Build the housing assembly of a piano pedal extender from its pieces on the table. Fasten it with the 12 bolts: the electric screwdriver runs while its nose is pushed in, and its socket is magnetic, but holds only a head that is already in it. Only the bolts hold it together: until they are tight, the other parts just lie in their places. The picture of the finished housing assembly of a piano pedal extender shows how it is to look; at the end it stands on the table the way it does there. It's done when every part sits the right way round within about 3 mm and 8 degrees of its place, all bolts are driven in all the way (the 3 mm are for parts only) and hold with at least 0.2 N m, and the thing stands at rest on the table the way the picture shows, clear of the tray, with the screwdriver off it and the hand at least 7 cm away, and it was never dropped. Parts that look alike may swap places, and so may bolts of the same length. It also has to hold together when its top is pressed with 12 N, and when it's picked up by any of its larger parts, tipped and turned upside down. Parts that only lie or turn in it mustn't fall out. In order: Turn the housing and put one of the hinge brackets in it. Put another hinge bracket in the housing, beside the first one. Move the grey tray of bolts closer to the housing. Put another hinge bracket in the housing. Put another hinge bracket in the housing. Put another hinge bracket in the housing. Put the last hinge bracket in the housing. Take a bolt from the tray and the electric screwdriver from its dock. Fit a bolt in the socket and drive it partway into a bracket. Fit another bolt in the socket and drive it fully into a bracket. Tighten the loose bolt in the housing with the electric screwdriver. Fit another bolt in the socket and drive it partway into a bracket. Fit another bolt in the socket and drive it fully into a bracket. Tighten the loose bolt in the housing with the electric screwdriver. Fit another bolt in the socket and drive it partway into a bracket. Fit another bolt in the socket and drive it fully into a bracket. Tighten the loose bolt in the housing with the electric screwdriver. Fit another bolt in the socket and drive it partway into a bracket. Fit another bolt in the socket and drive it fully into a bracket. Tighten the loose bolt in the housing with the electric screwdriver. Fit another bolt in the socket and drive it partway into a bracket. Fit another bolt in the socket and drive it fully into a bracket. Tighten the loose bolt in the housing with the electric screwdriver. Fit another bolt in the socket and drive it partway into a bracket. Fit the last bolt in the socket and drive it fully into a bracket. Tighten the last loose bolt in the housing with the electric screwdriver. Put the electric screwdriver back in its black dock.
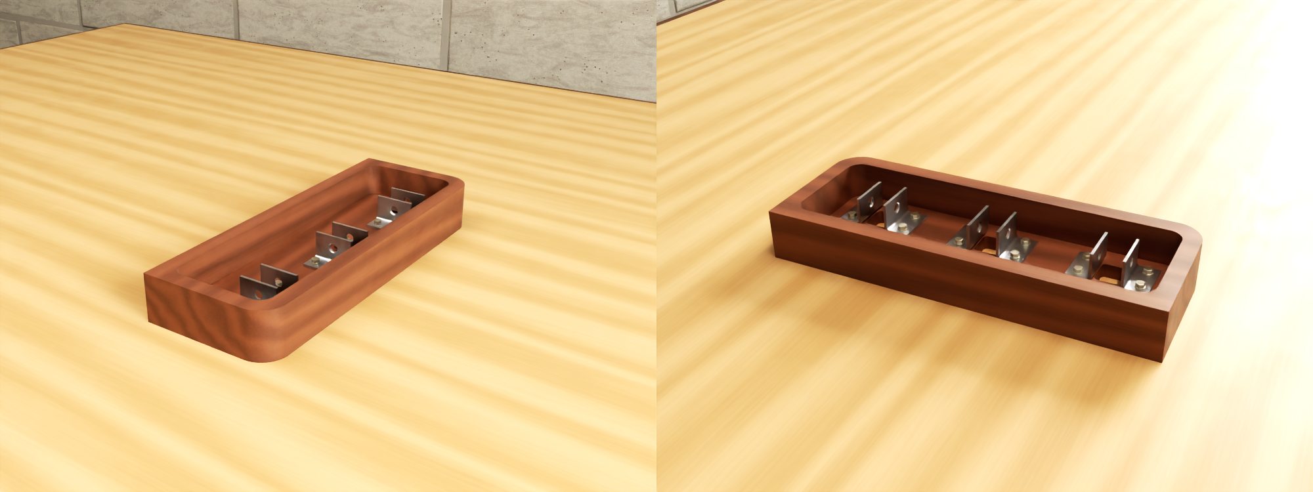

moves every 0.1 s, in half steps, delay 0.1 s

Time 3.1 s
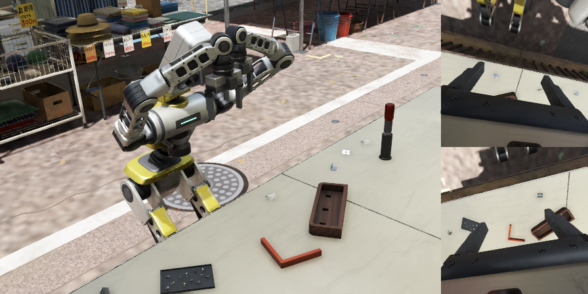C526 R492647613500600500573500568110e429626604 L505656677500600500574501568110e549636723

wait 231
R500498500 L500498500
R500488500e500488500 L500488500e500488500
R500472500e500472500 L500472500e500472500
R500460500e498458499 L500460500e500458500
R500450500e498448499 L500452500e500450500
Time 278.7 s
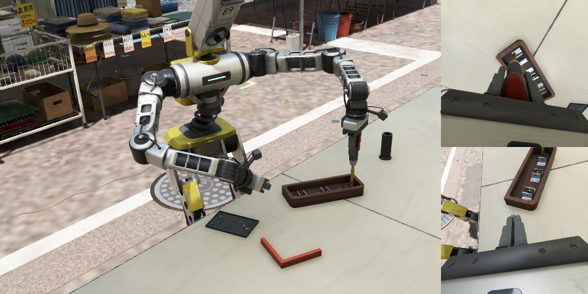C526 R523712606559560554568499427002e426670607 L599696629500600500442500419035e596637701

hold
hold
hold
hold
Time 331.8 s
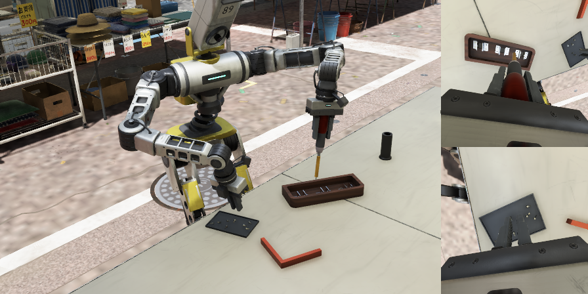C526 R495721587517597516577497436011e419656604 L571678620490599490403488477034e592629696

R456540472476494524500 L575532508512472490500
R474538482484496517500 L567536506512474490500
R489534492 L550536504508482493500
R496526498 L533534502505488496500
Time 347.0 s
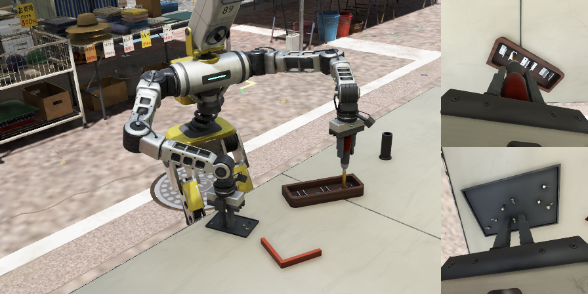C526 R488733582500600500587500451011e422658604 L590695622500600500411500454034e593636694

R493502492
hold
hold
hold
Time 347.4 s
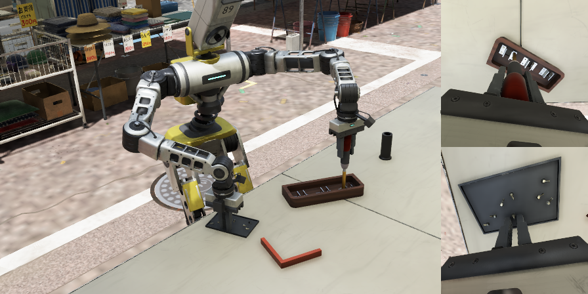C526 R487733580500600500587500451011e422658604 L590695622500600500411500454034e593636694

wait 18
R500500500
R500494500
R500486500
R500478500 L500502500
R502476501500500500503e497482496 L500504500
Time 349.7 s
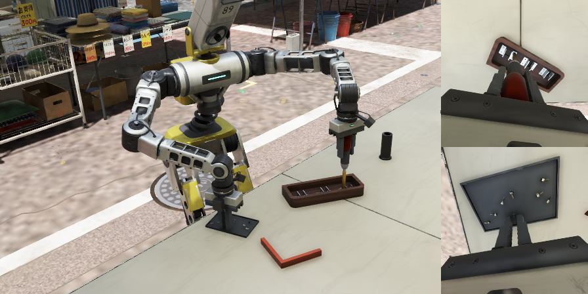C526 R487731580500600500587500451011e421657604 L590695622500600500411500454034e593636694

R502480501
R500490500500500500495
R500506500
R502518501
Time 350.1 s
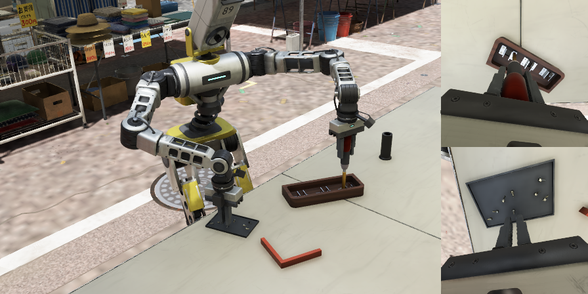C526 R487728580500600500587500451008e421655604 L590696622500600500411500454034e592636694

R500524500
R501522498
R501516498
R500508500
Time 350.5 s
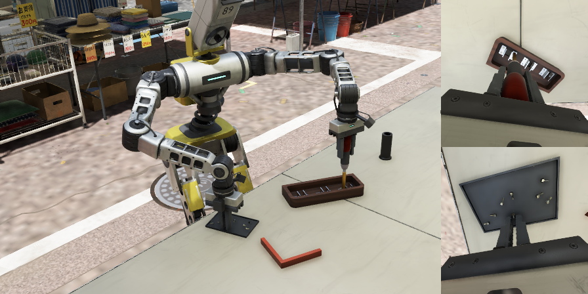C526 R487733580500600500587500451008e422657604 L590696622500600500411500454034e592636694

hold
hold
R500502500
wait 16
R500502500500500500497
hold
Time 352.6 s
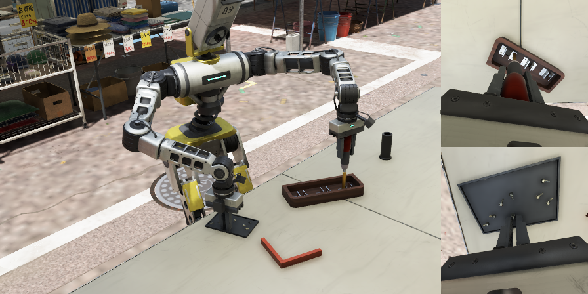C526 R487733580500600500587500451002e422657604 L590696622500600499411500454034e593636694

R500502500500500500497
hold
hold
R500502500500500500507
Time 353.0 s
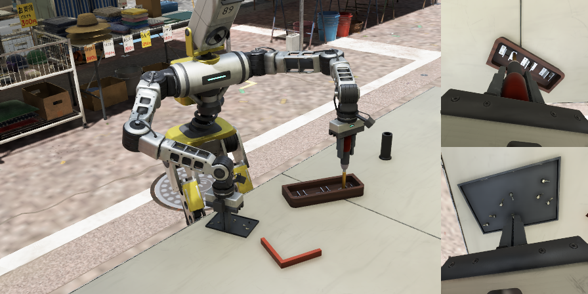C526 R487733580500600500587500451002e422657604 L590696622500600499411500454034e593636694

hold
hold
hold
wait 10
L500498500
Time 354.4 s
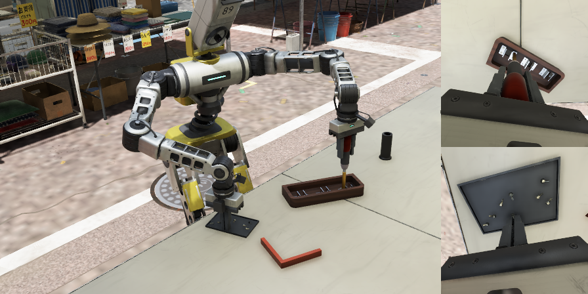C526 R487733580500600500587500451002e422657604 L590696622500600499411500454034e593636694

L497496501
L498494499
L500494500
L500500500
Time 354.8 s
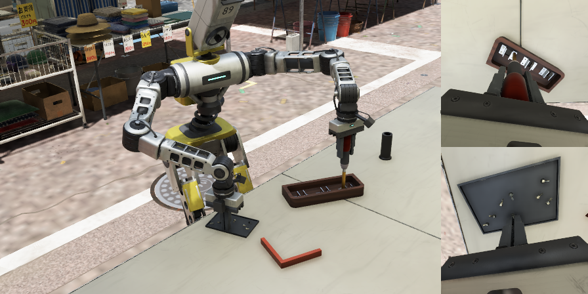C526 R487733580500600500587500451002e422657604 L590695622500600500411500454034e593636694

L500504500
hold
hold
hold
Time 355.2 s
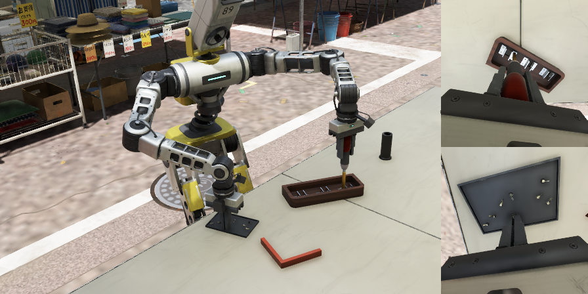C526 R487733580500600500587500451002e422657604 L590696622500600499411500454034e593636694

hold
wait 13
R500496500 L500504500
R502486501501502498500 L500508500
R510472507505504494500 L500512500
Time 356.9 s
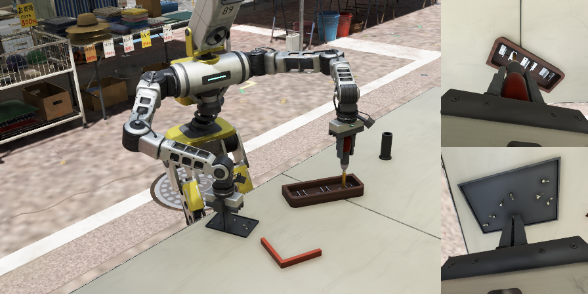C526 R487733580500600500587500451002e422657604 L590696622500600499411500454034e593636694

R523464517512504490500 L499514502
R539458529521508482500 L499514502
R556454540528514472500 L500514500
R570456548538518466500 L500514500
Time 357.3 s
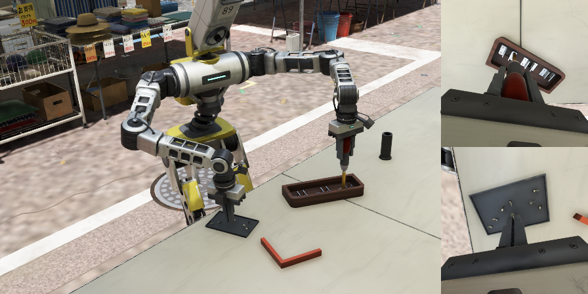C526 R492725584509599509585497448002e421656604 L590697622501600499411500454034e593637694

R580462553545518462500
R586466556547518462500
R583470557546516463500
R571476549542514468500
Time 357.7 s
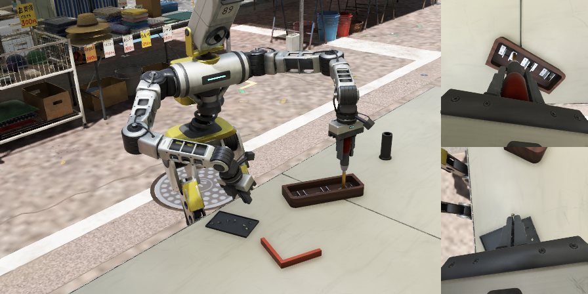C526 R509716596537586535576494435002e422661605 L590697622501600499411500454034e593637694

R556482539536512474500
R541488526525508482500
R527494517515504490500
R512498507507502495500
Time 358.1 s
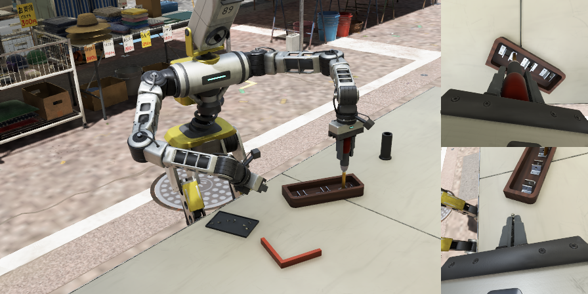C526 R521712605556565552569498428002e426669607 L590697622501600499411500454034e593637694

hold
hold
R500502500
hold
